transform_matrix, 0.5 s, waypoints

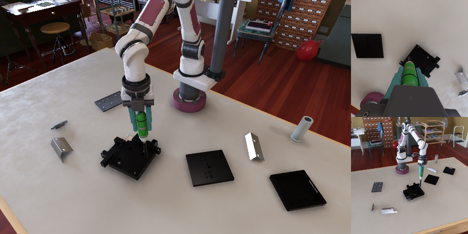R 410 92 212, 0 -1 -100, 67 -75 1, 31. Camera 693 424 652, -59 -43 -68, -60 80 1
matrix: 0.746 0.666 0.002 0.410 0.666 -0.746 -0.012 0.092 -0.007 0.010 -1.000 0.212; gripper: 0.031

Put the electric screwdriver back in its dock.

matrix: 0.219 0.976 0.007 0.345 0.976 -0.219 0.000 0.277 0.002 0.006 -1.000 0.240; gripper: 0.000
